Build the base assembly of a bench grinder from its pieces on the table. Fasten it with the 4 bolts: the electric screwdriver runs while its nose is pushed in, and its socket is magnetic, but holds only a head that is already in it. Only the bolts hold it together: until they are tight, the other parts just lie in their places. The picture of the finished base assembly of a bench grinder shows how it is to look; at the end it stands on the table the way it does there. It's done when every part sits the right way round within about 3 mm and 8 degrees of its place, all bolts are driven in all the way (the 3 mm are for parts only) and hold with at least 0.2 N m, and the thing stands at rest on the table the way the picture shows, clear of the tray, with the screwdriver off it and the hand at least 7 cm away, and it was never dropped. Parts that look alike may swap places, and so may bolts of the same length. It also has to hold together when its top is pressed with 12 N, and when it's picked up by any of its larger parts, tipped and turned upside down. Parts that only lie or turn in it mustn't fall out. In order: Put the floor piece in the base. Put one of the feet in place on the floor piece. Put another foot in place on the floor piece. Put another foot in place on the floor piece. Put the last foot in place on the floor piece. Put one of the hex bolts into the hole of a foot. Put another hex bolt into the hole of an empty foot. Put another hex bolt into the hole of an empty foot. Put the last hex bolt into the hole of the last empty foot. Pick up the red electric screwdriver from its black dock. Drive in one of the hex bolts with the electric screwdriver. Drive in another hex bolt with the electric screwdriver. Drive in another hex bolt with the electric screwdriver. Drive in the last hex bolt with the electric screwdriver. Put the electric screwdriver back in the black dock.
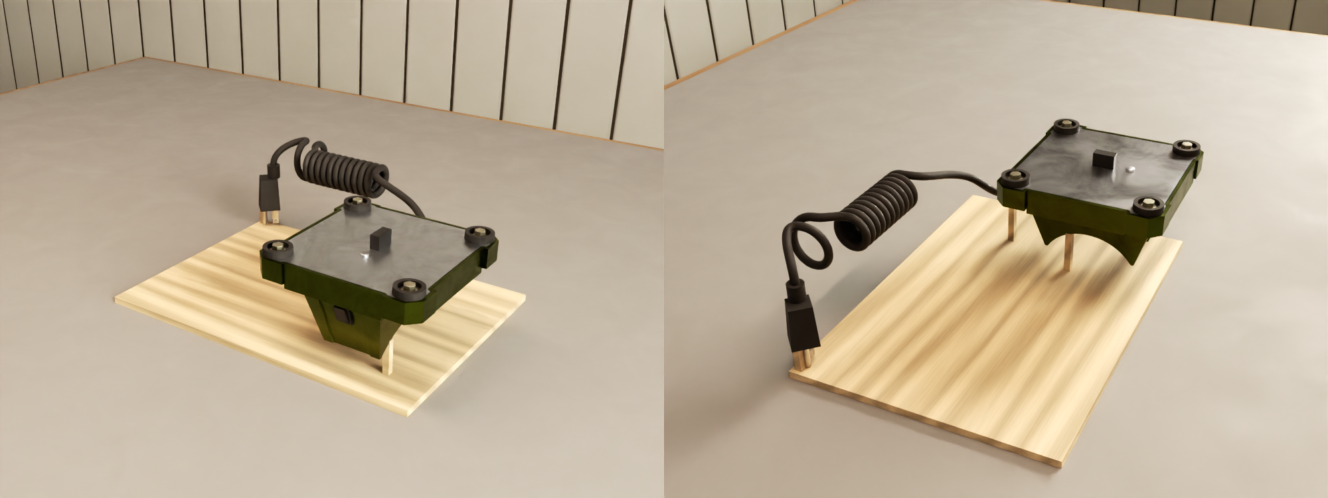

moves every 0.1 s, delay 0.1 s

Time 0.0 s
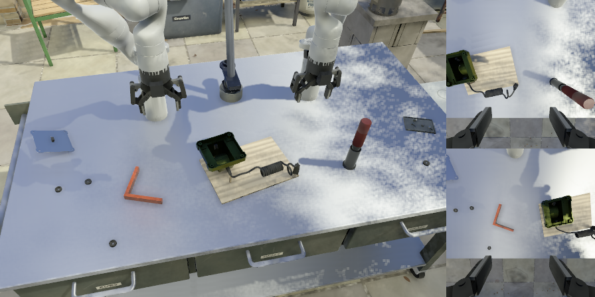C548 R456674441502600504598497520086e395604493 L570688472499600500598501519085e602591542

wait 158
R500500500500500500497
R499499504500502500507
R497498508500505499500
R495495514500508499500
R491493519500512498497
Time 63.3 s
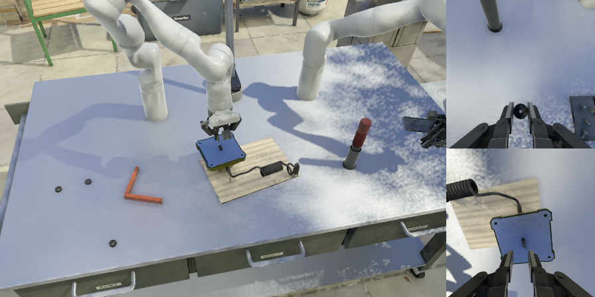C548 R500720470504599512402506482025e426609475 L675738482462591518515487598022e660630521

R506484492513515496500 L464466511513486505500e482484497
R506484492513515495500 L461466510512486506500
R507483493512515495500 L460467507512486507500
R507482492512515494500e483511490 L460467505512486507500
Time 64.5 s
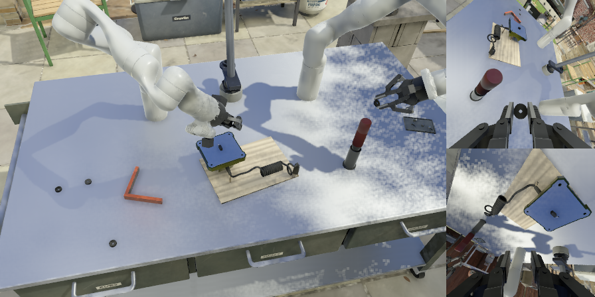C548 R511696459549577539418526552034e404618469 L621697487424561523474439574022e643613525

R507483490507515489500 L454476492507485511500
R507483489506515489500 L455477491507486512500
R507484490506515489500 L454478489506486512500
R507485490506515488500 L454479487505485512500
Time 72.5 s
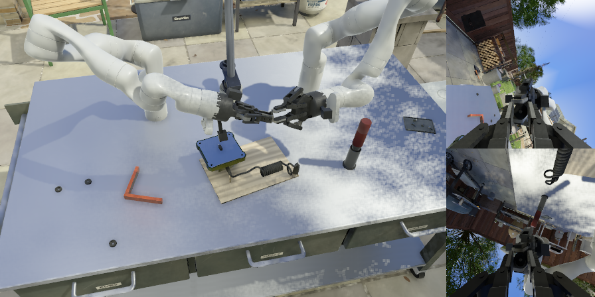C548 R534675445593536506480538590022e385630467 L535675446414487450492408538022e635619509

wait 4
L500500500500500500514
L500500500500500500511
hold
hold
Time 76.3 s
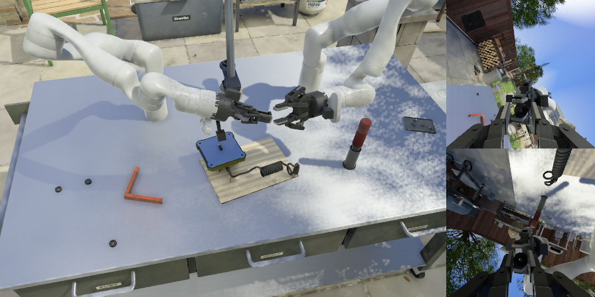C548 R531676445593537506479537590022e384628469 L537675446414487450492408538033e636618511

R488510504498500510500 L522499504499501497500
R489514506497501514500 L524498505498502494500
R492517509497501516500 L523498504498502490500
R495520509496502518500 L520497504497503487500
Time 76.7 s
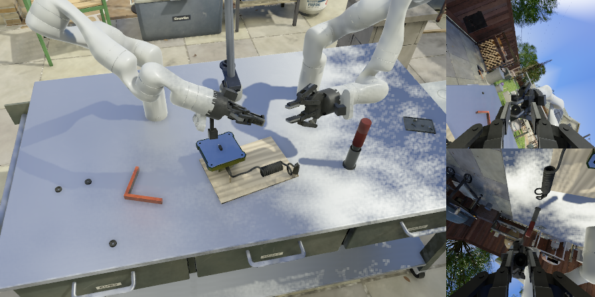C548 R528682447585553504473536589022e391614480 L547675448413493452485410540033e638613519

R495521509496502520500 L518497505496504484500
R496520510497501520500 L519499504496503483500
R495519509497502520500 L517499505495504482500
R495520508496502520500 L518500504495504482500
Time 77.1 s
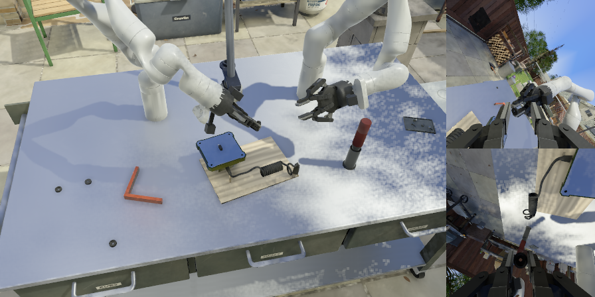C548 R526692451567574499466531589022e410599494 L554675450411512456466418547033e632603531

R495520508496502520500 L518500504495504482500
R495520507497502520500 L517501505495503482500
R496519507497502520500 L517501505494503482500
R496519507497502521500 L517502504494504482500
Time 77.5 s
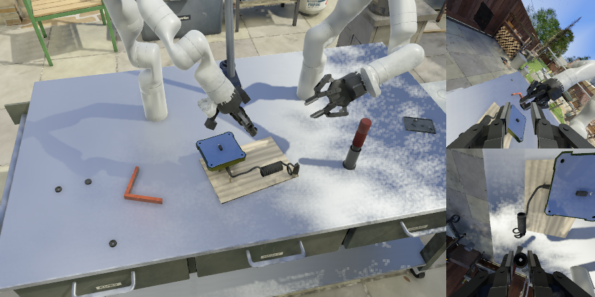C548 R524701454544590494460525588022e428593502 L562676453414531459449434555033e624596540

R495520508497501521500e536500502 L518502504494504482500
R495520507497501520500 L518502505494504482500
R495521507497502520500 L518503505494504483500
R496521507497502520500 L518504505494504483500
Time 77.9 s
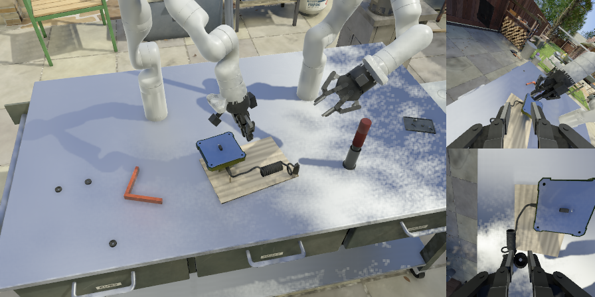C548 R522711457516598490456516588022e443594502 L570678454422548460438454564033e617593547

R497522507497502521500 L517504505493503483500
R496523507498501521500 L517504503493503483500
R497523508498501520500 L517505504493504483500
R497524507498501519500 L516506504493504483500
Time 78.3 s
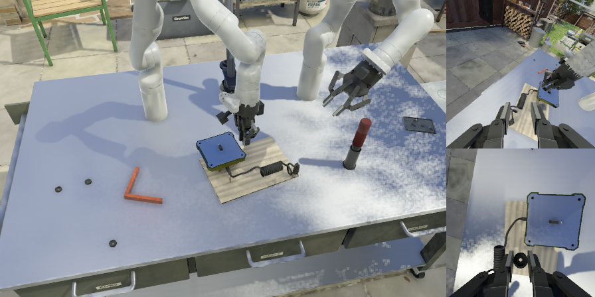C548 R520720459488598487455506589022e461600498 L577681456434562458433477571033e611590554

R497524506498501517500 L514506504493503484500
R496526505499501515500 L512505502493502486500
R498524503499501510500e528520489 L510504502495502490500
R499521502500500506500 L507503502497502493500
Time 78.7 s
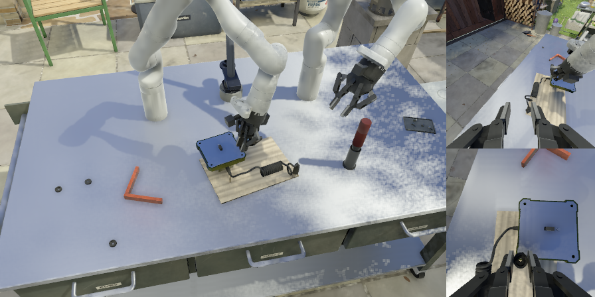C548 R518731461467593486456499590022e476608494 L583684457445569454434497575033e606588559

R500515501 L504502501498501496500
R500511501500500501500 L501500500499500498500
R501506500 L500501500
hold
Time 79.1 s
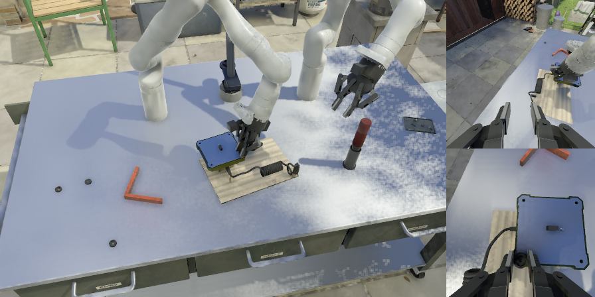C548 R518736461465592486456498590022e479611492 L584685457447570453434501575033e605588560

hold
hold
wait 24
R500502500
R500504500
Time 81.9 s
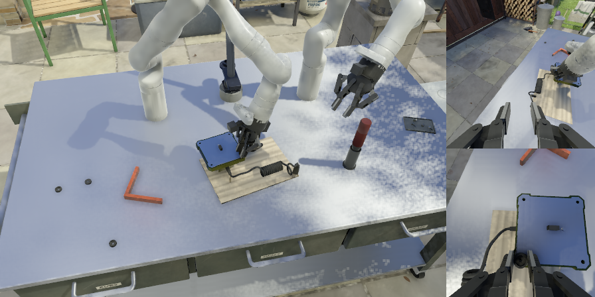C548 R519736461465593486456498590022e479611492 L584685457447571453434501575033e605588560

R499504501
R500502501
R500501500
hold
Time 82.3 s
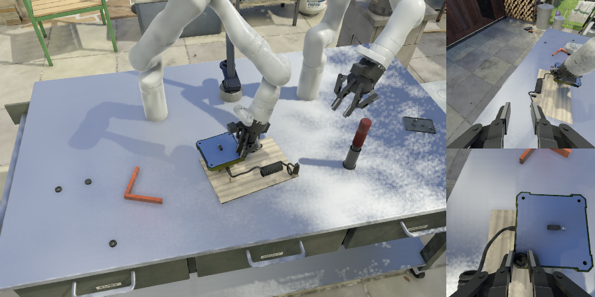C548 R518737462465593486456498590022e480612492 L584685457447571453434501575033e605588560

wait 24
R500500500500500500515
R500500500500500500509
hold
hold
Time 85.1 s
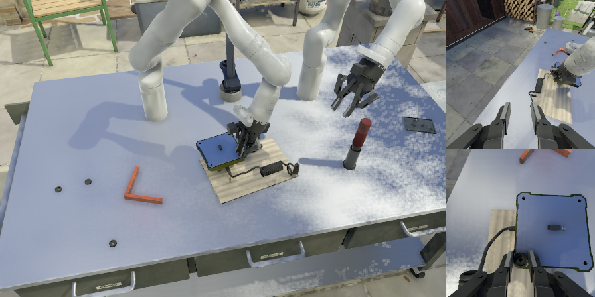C548 R518737462465593486456498590038e480612492 L584685457447571453434501575033e605588560

hold
hold
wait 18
R500499500
R501495500
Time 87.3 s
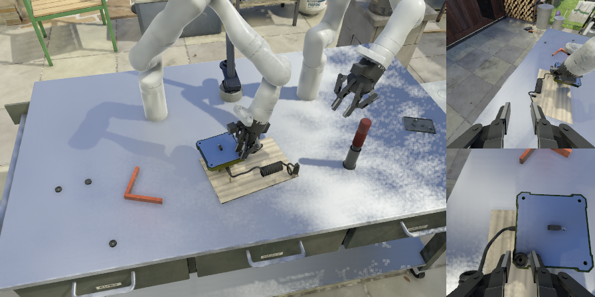C548 R518737462465593486456497590031e480612492 L584685457447571453434501575033e605588560

R500490499
R496485496
R488482491
R480481485
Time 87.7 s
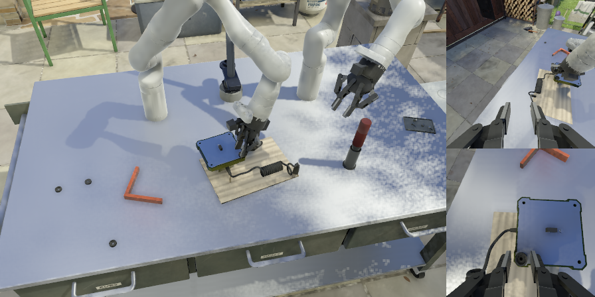C548 R516732460465593485456498590031e476609493 L584685457447570453434501575033e605588560

R473482481
R465487476
R460491472
R457496470e472493492
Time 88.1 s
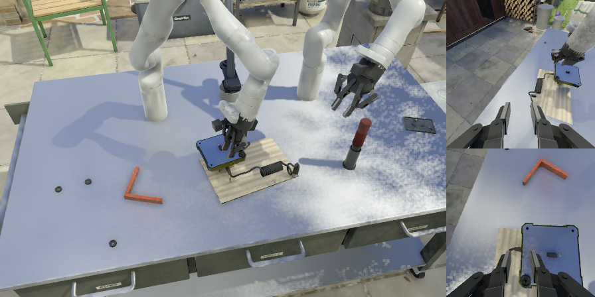C548 R502726450465593486456497590031e466604493 L584685457447570453434501575033e605588560

R459498469500500500505
R458500469
R457503469
R456505470
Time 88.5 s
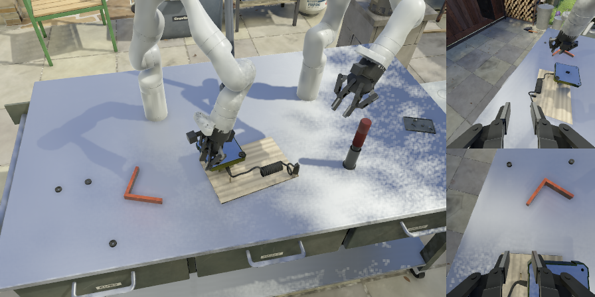C548 R484726437465593486456497590036e456603489 L584685457447570453434501575033e605588560

R457505470
R457506470
R458507471e478503487
R458508471
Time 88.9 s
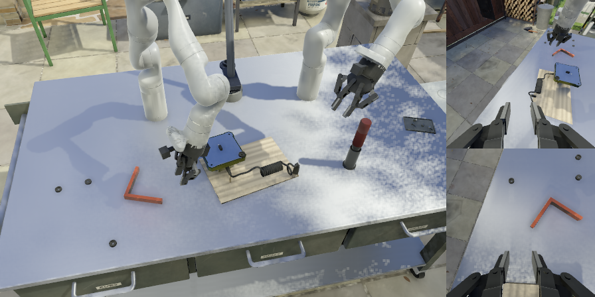C548 R466729425465593486456497590037e447603485 L584685457447570453434501575033e605588560

R459509471
R458511471
R458513470
R459514470
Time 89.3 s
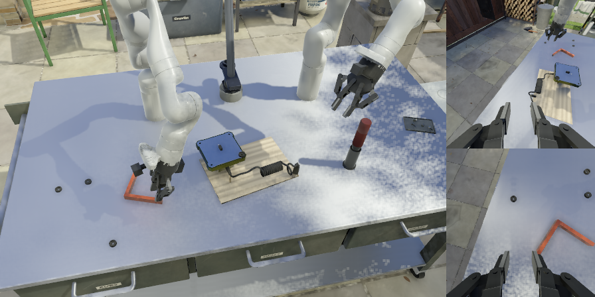C548 R448733412465593486456497590036e440607478 L584685457447570453434501575033e605588560

R458515470
R457517470e477515479
R459521472
R462522474
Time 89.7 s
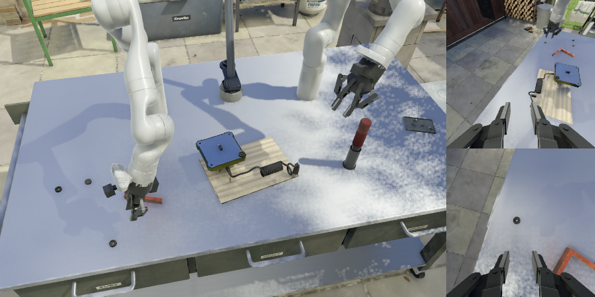C548 R431741400465593486456497590036e431613469 L584685457447570453434501575033e605588560

R467522477
R473523481
R480523487
R488521492
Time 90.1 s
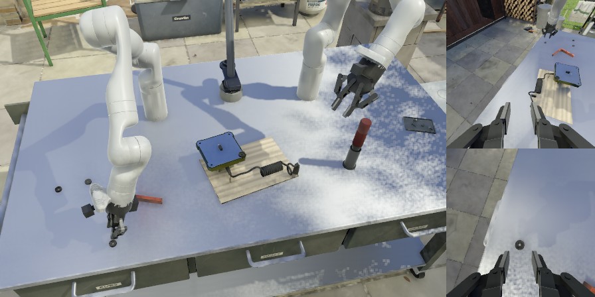C548 R419750392465593486457497590037e425621462 L584685457447571453434501575033e605588560

R495517495
R499511498
R500507500
hold
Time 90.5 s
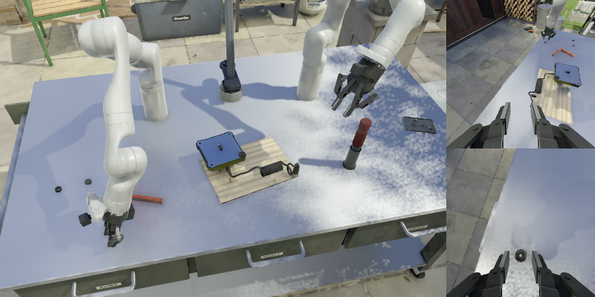C548 R417756391465593486456497590037e425624459 L584685457447571453434501575033e605588560

hold
hold
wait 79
R500502500
R500505500500500500496
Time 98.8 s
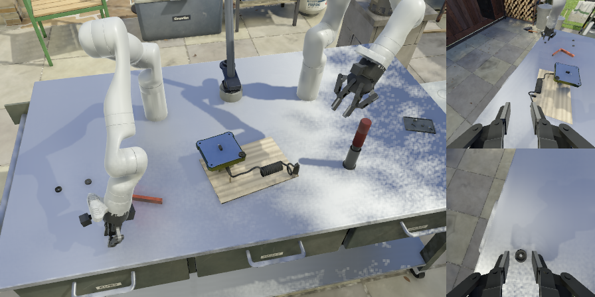C548 R417756391465593486456497590037e426624459 L584685457447571453434501575033e605588560

R499509501
R499510500
R500509500500500500507
R501507500
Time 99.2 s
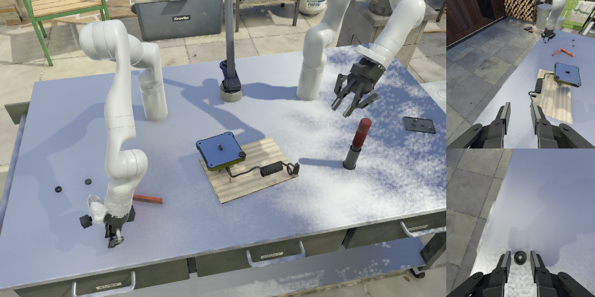C548 R417759391465593486457497590032e426626457 L584685457447571453434501575033e605588560

R500505500
hold
R500501500
R500500500500500500485
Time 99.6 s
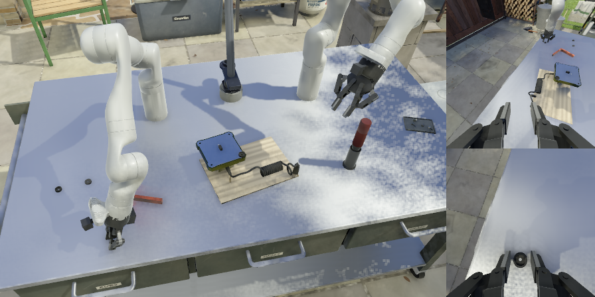C548 R417761391465593486457497590033e426627457 L584685457447571453434501575033e605588560

hold
hold
hold
hold
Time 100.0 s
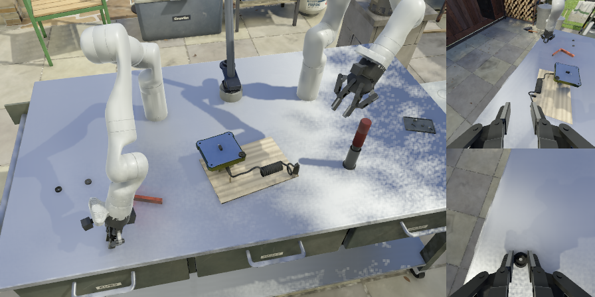C548 R417761391465593486457497590022e426627457 L584685457447571453434501575033e605588560

hold
R500500500500500500493
R500500500500500500504
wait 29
R500497500
R500493500
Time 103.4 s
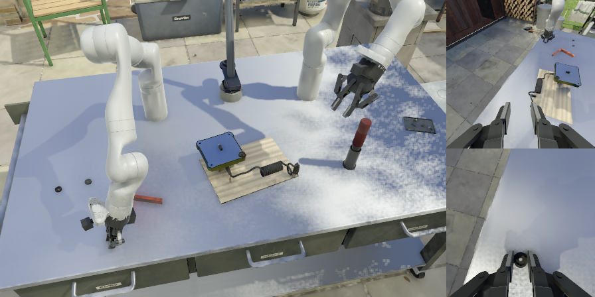C548 R417761391465593486457497590022e426627457 L584685457447571453434501575033e605588560

R501485501e495492507
R504479503
R510473507500502500500
R518470513500504500500
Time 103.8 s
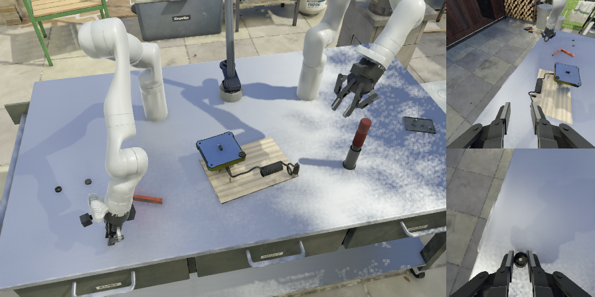C548 R418754392465593486457498590022e426622461 L584685457447570453434501575033e605588560

R526470519500505500500
R530473525501507500500
R532476529501508500500
R535478530501508500500e517484519
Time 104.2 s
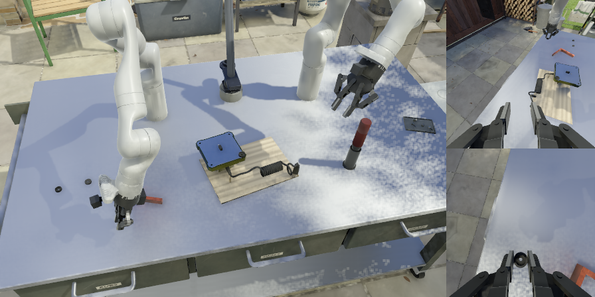C548 R429742400464593489465498594022e433613470 L584685457447571453434501575033e605588560

R537480531501508500500
R537483531501508500500
R538485531501508500500
R539487531501508500500
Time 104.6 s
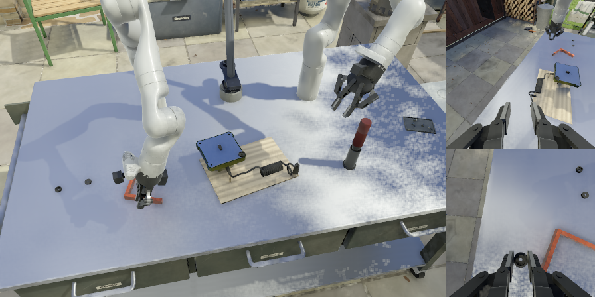C548 R444734413463593493476498597022e441607477 L584685457447571453434501575033e605588560

R540488531500507500500
R540489532500507500500e518495512
R540491532501508500500
R541493532501508500500
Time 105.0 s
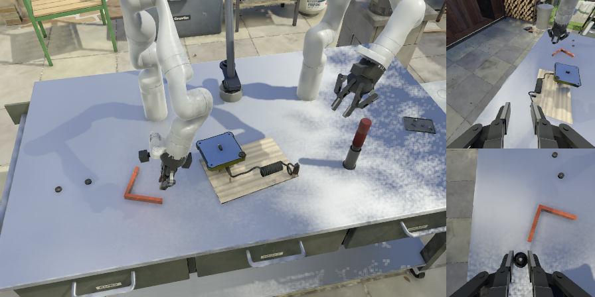C548 R461729426463593497487498599022e449604484 L584685457447571453434501575033e605588560

R541495532501508500500
R541497532501508500500
R539501531501508500500
R538504530500507500500
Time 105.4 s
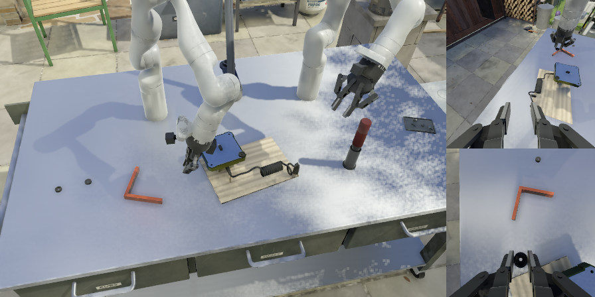C548 R479727439463593502498498600022e459605488 L584685457447571453434501575033e605588560

R532509525500506500500e518507500
R525513519501504500500
R515516512501503500500
R509515507
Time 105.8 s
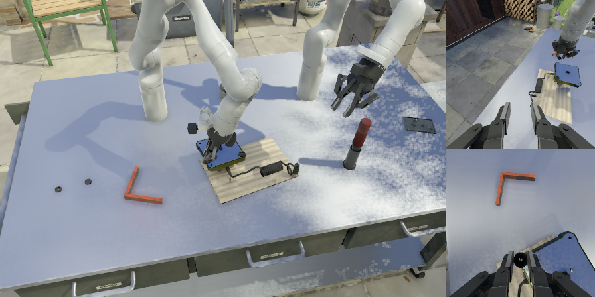C548 R491731448462592505506497600022e466608487 L584685457447571453434501575033e605588560

R503513502
R501509500
hold
hold
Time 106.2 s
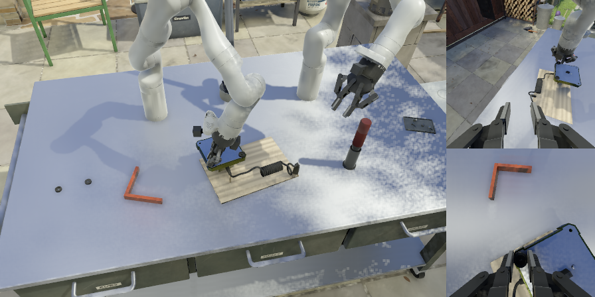C548 R492736449463593505507497600022e468609486 L584685457447571453434501575033e605588560

hold
hold
hold
R500500500
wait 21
R500501500
R500504499
R499505499
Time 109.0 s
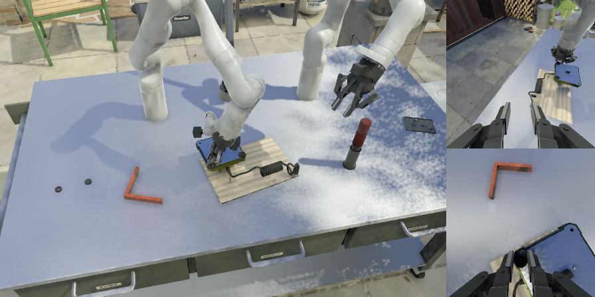C548 R492736449463593505507497600022e468609486 L584685457447571453434501575033e605588560

R499504500
hold
hold
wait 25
R500501500500500500514
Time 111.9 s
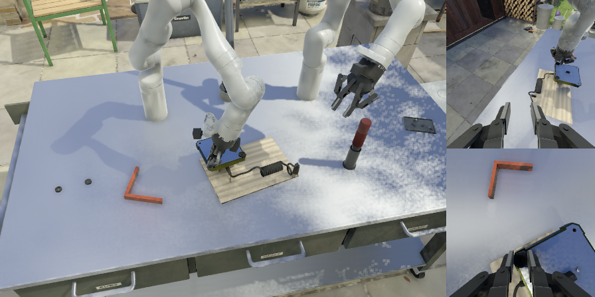C548 R492737449463593505507498600022e468610486 L584685457447571453434501575033e605588560

R500501500500500500509
hold
hold
hold
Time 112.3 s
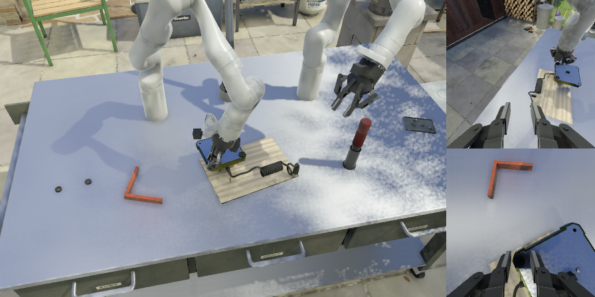C548 R492738449463593505507497600031e468610485 L584685457447571453434501575033e605588560

hold
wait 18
R500499500
R500495500
R498490500
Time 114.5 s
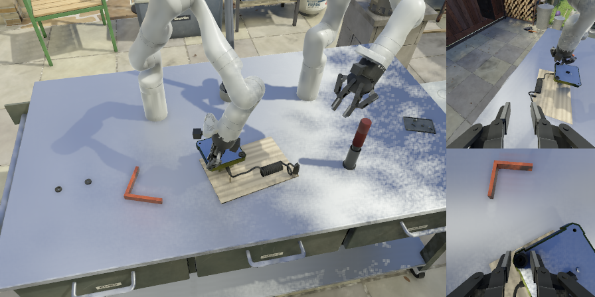C548 R492737449463593505507497600031e468609486 L584685457447571453434501575033e605588560

R494485501500501500500
R485483501
R475481500500502500500
R465484499500503500500
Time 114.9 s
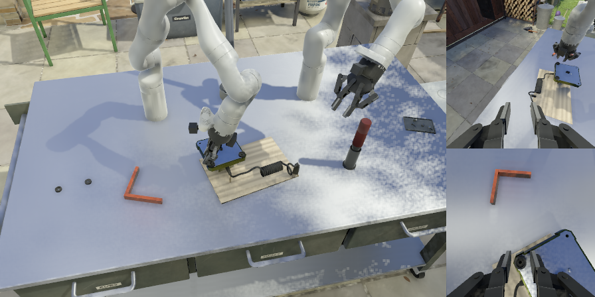C548 R486730449463593505508498600031e463605489 L584685457447570453434501575033e605588560

R456490499500503500500
R451495500501503500505e471488507
R449498500500504500500
R449499500500503500500
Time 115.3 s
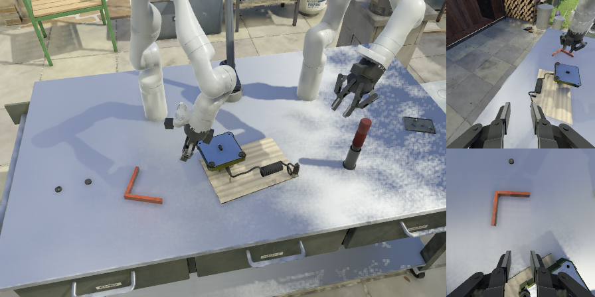C548 R466727449463593507513498599036e451599494 L584685457447570453434501575033e605588560

R448501499500503500500
R449502498500504500500
R451505499500504500500
R450508500500503500500
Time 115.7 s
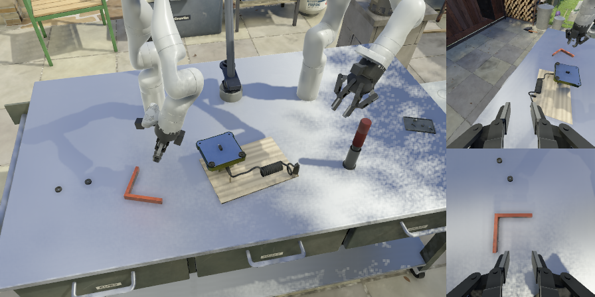C548 R445728449464593509518497598036e442596496 L584685457447570453434501575033e605588560

R449509501500503500500e479498500
R449509501500504501500
R450510500500503501500
R450512500499503500500
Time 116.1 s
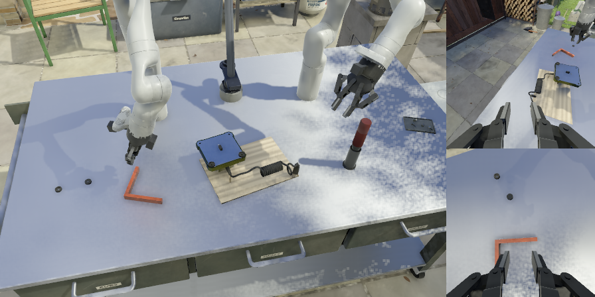C548 R423732449464593512523497597036e434596495 L584685457447570453434501575033e605588560

R450513499499504500500
R451515500500504500500
R452517500500503500500
R453520501500503501500e479509485
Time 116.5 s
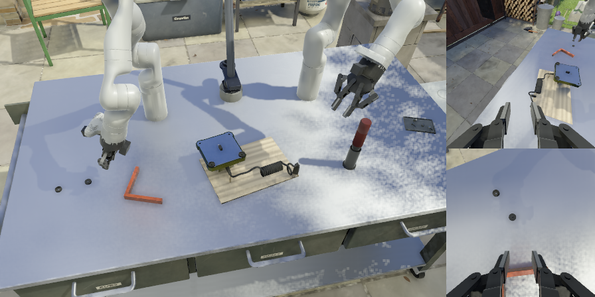C548 R402739449465593514528497596036e427598491 L584685457447570453434501575033e605588560

R456521500499503501500
R462523500499503500500
R470524499499502500500
R480523499
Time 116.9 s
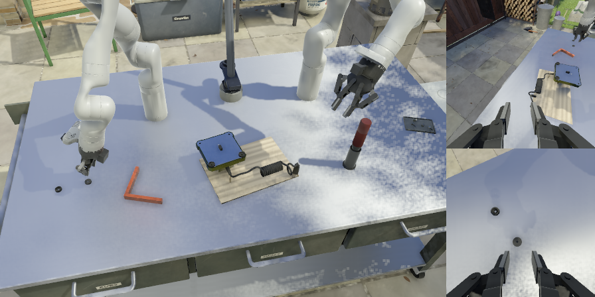C548 R386749449466593515532497595036e418604483 L584685457447570453434501575033e605588560

R488519500500501501500
R495515500
R499511500
R500506500
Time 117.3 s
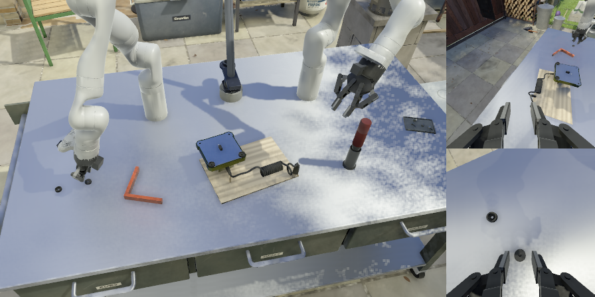C548 R382755449465593515533497594036e417608477 L584685457447571453434501575033e605588560

R501502500
hold
hold
hold
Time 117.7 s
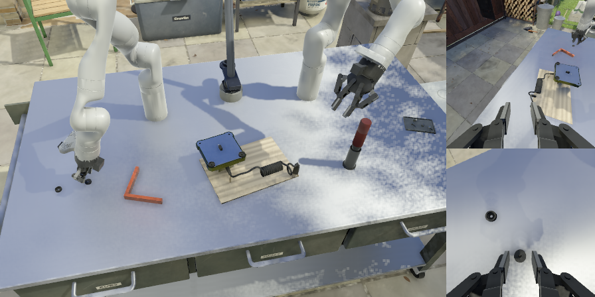C548 R383756449465592515533497594036e418608476 L584685457447571453434501575033e605588560

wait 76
R500501500
R499504500
R499507500500500500496
R500509500
